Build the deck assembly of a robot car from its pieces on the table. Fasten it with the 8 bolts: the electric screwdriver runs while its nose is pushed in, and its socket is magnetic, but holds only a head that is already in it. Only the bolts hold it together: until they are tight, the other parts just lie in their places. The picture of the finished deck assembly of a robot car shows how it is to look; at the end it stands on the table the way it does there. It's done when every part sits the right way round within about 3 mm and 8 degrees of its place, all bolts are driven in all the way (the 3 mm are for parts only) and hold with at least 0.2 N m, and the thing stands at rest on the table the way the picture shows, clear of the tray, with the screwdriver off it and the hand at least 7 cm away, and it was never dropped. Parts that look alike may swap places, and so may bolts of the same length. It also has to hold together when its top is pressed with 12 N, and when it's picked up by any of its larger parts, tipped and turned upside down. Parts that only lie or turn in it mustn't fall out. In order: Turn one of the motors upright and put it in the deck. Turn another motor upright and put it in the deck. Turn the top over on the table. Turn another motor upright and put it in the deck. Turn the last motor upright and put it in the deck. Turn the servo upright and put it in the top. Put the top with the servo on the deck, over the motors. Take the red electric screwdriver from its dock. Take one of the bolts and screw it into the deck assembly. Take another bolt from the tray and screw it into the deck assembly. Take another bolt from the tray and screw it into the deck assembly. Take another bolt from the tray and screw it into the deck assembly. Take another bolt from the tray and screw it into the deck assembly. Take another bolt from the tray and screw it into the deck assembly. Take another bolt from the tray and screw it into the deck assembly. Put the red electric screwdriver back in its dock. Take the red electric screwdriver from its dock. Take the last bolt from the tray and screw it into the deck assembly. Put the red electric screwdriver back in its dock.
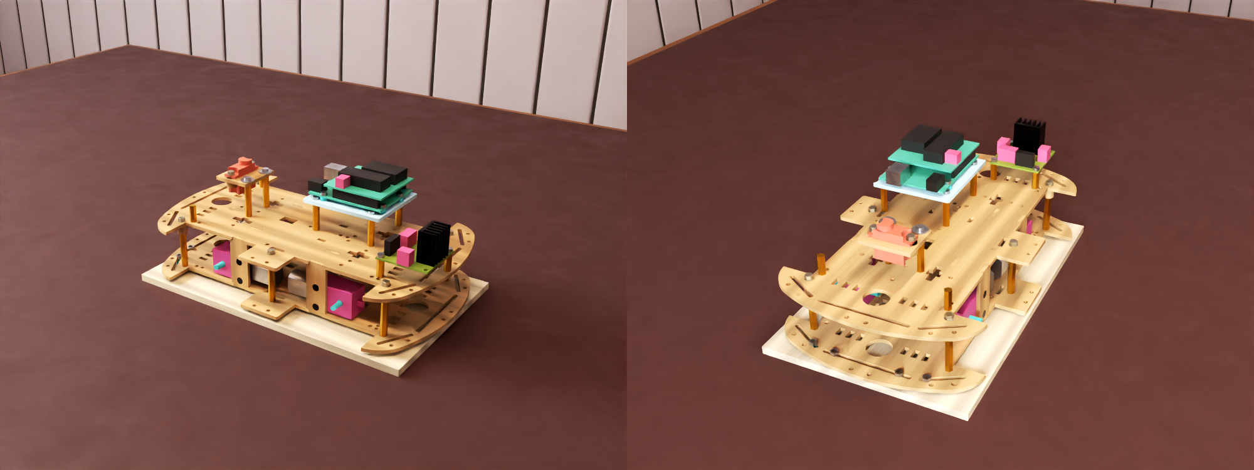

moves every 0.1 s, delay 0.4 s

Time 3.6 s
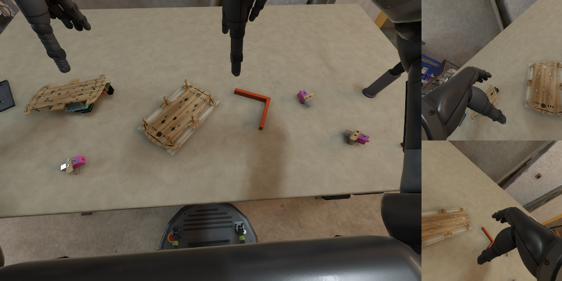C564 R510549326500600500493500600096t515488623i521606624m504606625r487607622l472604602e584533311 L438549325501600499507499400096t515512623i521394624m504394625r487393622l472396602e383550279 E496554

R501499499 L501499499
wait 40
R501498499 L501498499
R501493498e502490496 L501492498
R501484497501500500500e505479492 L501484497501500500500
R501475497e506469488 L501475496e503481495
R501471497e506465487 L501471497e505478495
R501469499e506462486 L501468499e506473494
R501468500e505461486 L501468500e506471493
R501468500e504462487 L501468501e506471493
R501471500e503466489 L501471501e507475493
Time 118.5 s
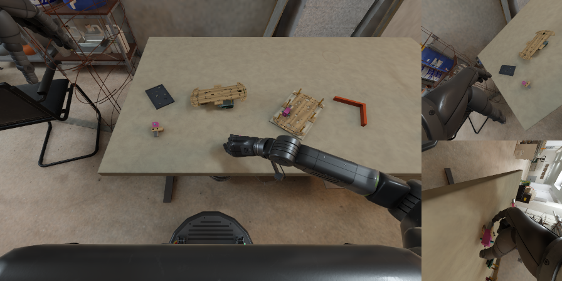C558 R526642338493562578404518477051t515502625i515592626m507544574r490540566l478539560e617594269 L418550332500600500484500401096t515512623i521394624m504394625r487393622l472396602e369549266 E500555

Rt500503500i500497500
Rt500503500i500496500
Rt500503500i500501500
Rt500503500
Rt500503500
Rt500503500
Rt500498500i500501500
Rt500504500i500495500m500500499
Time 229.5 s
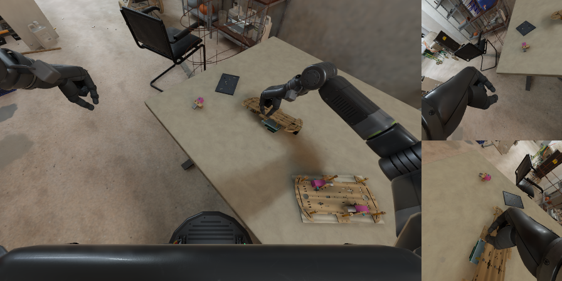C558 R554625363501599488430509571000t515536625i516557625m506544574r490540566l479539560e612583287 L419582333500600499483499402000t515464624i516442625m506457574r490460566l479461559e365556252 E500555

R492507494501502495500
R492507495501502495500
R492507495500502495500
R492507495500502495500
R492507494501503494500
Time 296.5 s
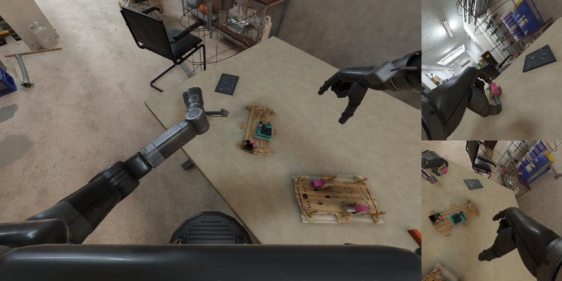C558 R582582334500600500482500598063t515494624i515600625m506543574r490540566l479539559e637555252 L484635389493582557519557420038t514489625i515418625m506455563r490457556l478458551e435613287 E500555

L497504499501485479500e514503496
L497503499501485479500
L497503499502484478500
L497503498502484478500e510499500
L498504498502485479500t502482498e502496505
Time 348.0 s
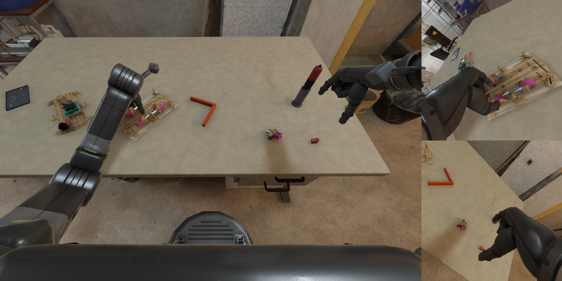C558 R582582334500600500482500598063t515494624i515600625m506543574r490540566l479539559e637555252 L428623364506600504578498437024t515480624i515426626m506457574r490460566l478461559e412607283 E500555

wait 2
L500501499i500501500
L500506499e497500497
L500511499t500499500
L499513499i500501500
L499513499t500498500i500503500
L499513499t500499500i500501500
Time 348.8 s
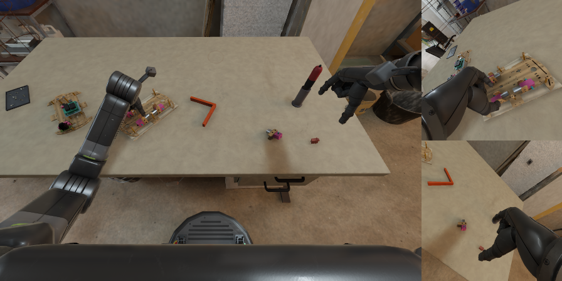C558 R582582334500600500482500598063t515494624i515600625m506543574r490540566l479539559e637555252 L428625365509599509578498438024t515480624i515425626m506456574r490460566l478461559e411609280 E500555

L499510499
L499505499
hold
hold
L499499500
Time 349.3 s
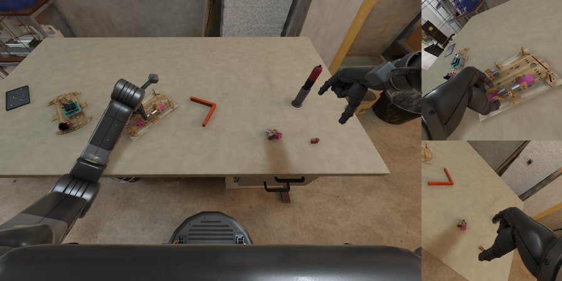C558 R582582334500600500482500598063t515494624i515600625m506543574r490540566l479539559e637555252 L428632364509599508578498438022t515479624i515427626m506456574r490460566l478461559e411611278 E500555

hold
Lt500498500i500503500
Lt500496500i500505500
Lt500496500i500506500
Lt500496500i500506500
Lt500496500i500506500
Lt500496500i500506500
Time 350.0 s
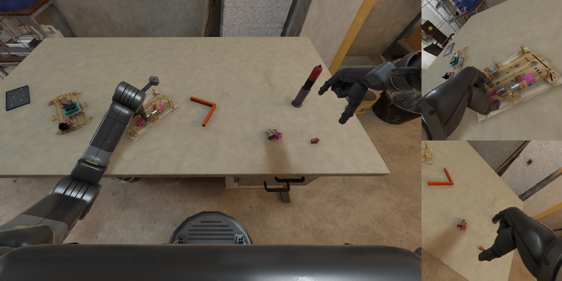C558 R582582334500600500482500598063t515494624i515600625m506543574r490540566l479539559e637555252 L428633364509599508578498438020t515478624i515428626m506456574r490460566l478461559e411611277 E500555

Lt500496500i500504500
Lt500498500i500505499
Lt501494498i501509497m500500499r500500498l500500499
Lt501489497i502513496m500500497r500500497l501500497
Li502511496r500500497
Lt501487497i502511497m500500497r500500497l501499497
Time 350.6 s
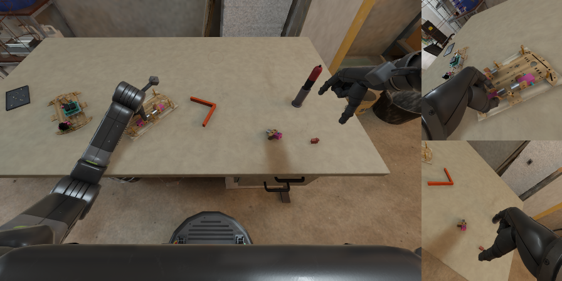C558 R582582334500600500482500598063t515494624i515600625m506543574r490540566l479539559e637555252 L428633364509599509578498438012t515473625i515435626m506456574r490460566l478461559e411611277 E500555

Lm500500497r500500497
Lm500500497r500500497l500500498
Lm500500497r500499497l500500498
Li501512496m500500497l500500498
Lm500500497r500499497l500499498
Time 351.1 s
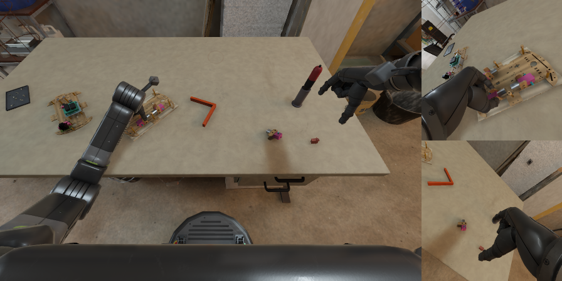C558 R582582334500600500482500598063t515494624i515600625m506543574r490540566l479539559e637555252 L428633364509599508578498438011t515473624i516438625m506456571r490460562l479461556e411611277 E500555

L499497500m500500497
L499493500t501488497r500499498l500499499
L499488500m500499498l500499499
L499487500r500499499
L499489500
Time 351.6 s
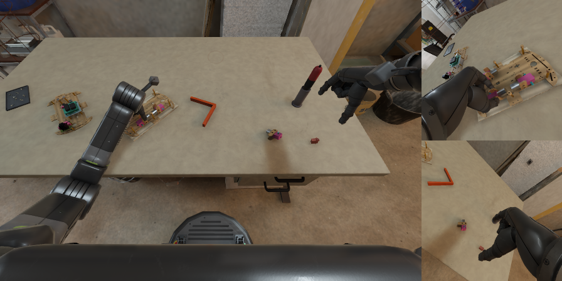C558 R582582334500600500482500598063t515494624i515600625m506543574r490540566l479539559e637555252 L428633364509599508578498438010t515472624i515437625m506456566r490459558l479460553e411611277 E500555

hold
hold
hold
hold
hold
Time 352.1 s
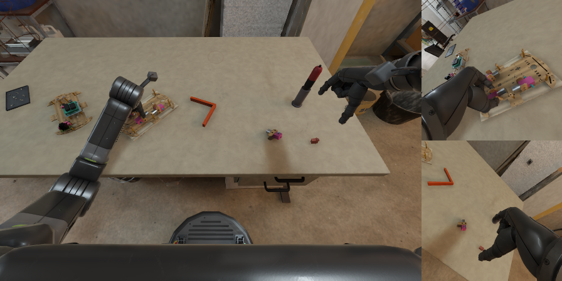C558 R582582334500600500482500598063t515494624i515600625m506543574r490540566l479539559e637555252 L428629365509599509578498438011t515472624i515437625m506455563r490458556l478458551e411610279 E500555

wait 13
L499497500499501501500
L500491502495502505500
L500487503492502508500
L501490503494501506500
hold
hold
hold
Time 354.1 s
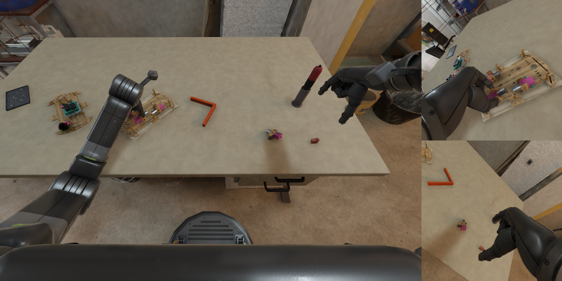C558 R582582334500600500482500598063t515494624i515600625m506543574r490540566l479539559e637555252 L428627365506600506578499437011t515472624i515437625m506455563r490458556l478458551e411609281 E500555

hold
L499499499
hold
hold
hold
Li502511497
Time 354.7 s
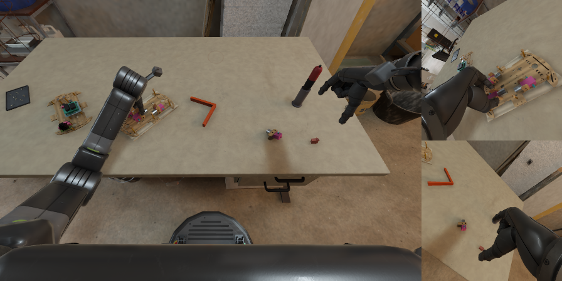C558 R582582334500600500482500598063t515494624i515600625m506543574r490540566l479539559e637555252 L428625365501600500577499436011t515472624i515437625m506455563r490458556l478458551e412607284 E500555

hold
hold
hold
hold
hold
hold
hold
hold
hold
hold
hold
hold
hold
Lt501487497
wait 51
L500503499498499503500
L504511499495499509500
L506517500493499512500
L504517500494499509500
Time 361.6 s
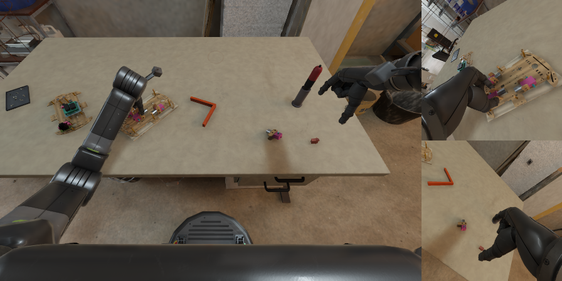C558 R582582334500600500482500598063t515494624i515600625m506543574r490540566l479539559e637555252 L428625365501600500577499436011t515472624i516437626m506455563r490458556l478458551e412607284 E500555

L502512499497499505500
hold
L499501499
hold
hold
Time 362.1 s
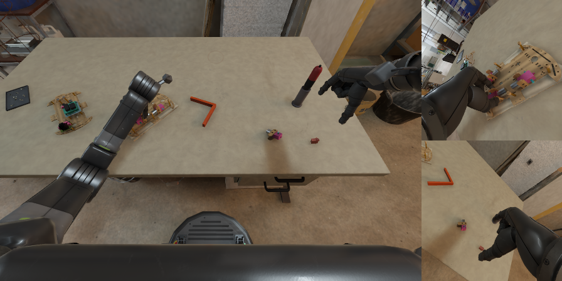C558 R582582334500600500482500598063t515494624i515600625m506543574r490540566l479539559e637555252 L429631365489599492578504437011t515472624i516437626m506455563r490458556l478458551e416606287 E500555

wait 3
L500500499
hold
hold
L499500500
L500500500
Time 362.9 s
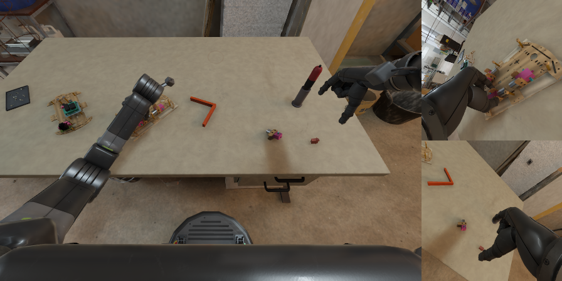C558 R582582334500600500482500598063t515494624i515600625m506543574r490540566l479539559e637555252 L429632365487599492578505438011t515472624i516437626m506455563r490458556l478458551e417607287 E500555

L500500500
L500500501
hold
L499500502
hold
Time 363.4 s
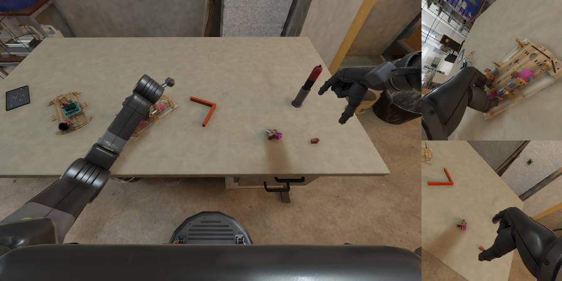C558 R582582334500600500482500598063t515494624i515600625m506543574r490540566l479539559e637555252 L429633365487599492578505438011t515471624i516437626m506455563r490458556l478458551e417607287 E500555

L499500501
L499499501
L498499501501500498500t502488497
L497500500502500496500
L496500498503500494500
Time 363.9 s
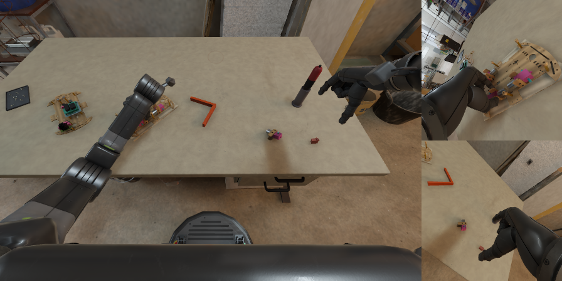C558 R582582334500600500482500598063t515494624i515600625m506543574r490540566l479539559e637555252 L429633366487599491578505438011t515471624i516437626m506455563r490458556l478458551e417607288 E500555

L495500497503500494500t502488496
L495500497502500494500
L495500498501499494500
L496499498500499495500
L497499498500500496500
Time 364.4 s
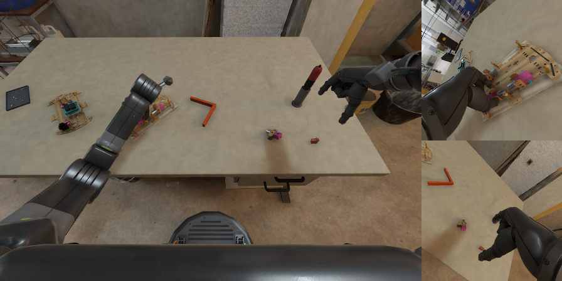C558 R582582334500600500482500598063t515494624i515600625m506543574r490540566l479539559e637555252 L429633366492599494578503438011t515472624i516437626m506455563r490458556l478458551e416607286 E500555

L499499497t501488497
L499500498
L499500499
L499500500
hold
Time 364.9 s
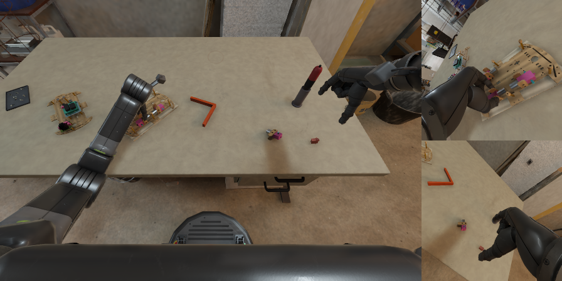C558 R582582334500600500482500598063t515494624i515600625m506543574r490540566l479539559e637555252 L428633365501600495579496438010t516471624i516437626m506455563r490458556l478458551e414608284 E500555

L500500500
hold
hold
hold
hold
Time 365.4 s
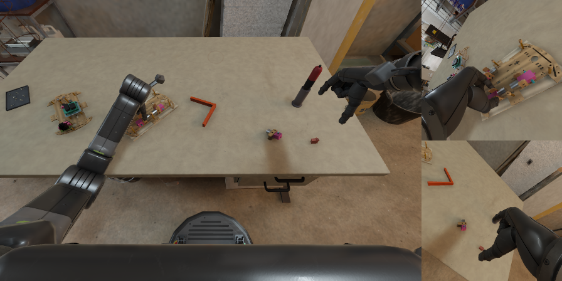C558 R582582334500600500482500598063t515494624i515600625m506543574r490540566l479539559e637555252 L428634365502600496578496438011t516471624i516437626m506455563r490458556l478458551e414608283 E500555

hold
hold
Le551526492
Lt500488497
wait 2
Lt501488497
hold
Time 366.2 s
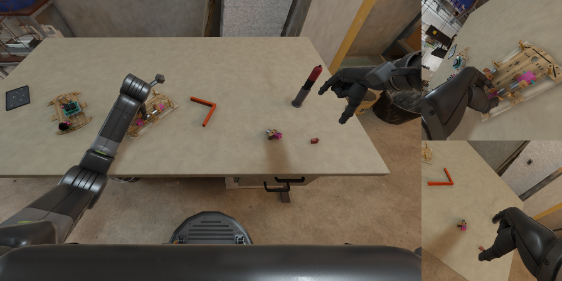C558 R582582334500600500482500598063t515494624i515600625m506543574r490540566l479539559e637555252 L428633366502600496578496438010t516471624i516437626m506455563r490458556l478458551e421612283 E500555

hold
hold
hold
hold
hold
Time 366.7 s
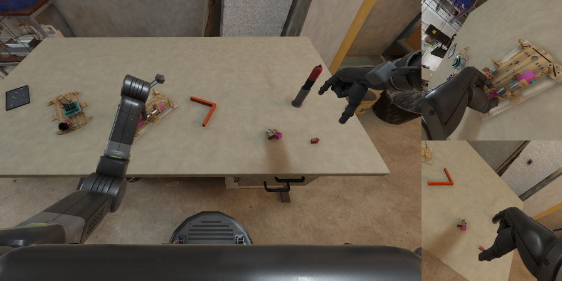C558 R582582334500600500482500598063t515494624i515600625m506543574r490540566l479539559e637555252 L428634365502600496578496438011t515472624i516437626m506455563r490458556l478458551e427615282 E500555

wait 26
Lt501493498i501507498
Lt500499500i500501500
Lt500501500i500499500
Lt500501500i500499500
Lt500502500i500498500
Lt500502500i500498500
Lt500507500i500492500m500501503r500501502l500501502
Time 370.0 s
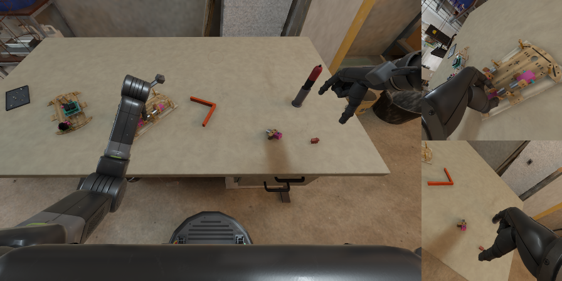C558 R582582334500600500482500598063t515494624i515600625m506543574r490540566l479539559e637555252 L428634365501600495578496438012t515472624i516436626m506455563r490458556l478458551e427615281 E500555

Lt500506500m500501506r500501504l500501503
Lt500503500m500500506r500503505l501503504
Lm500500506r500501506l501501505
Lm500500505
Lm500500504r500499503l500500503
Lr500500502
Lm500500501l500500502
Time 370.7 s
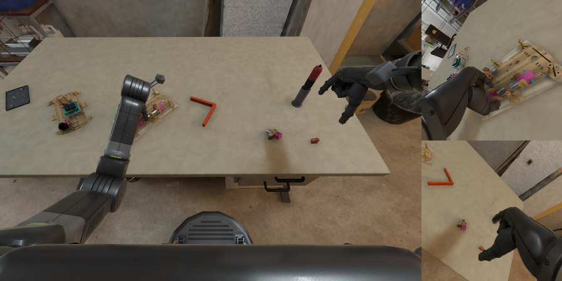C558 R582582334500600500482500598063t515494624i515600625m506543574r490540566l479539559e637555252 L428634365502600495578496438023t515480624i515427626m506456568r490459560l478460554e427615281 E500555

Lr500500501
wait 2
L499493499
L500483500
L500475500
L499471499
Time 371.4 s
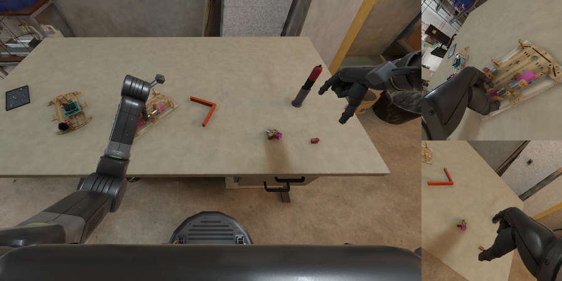C558 R582582334500600500482500598063t515494624i515600625m506543574r490540566l479539559e637555252 L428634365502600495578496438023t515479624i516426626m506456574r490460566l479461560e427615281 E500555

L499473499
L499477499
L499485500
hold
hold
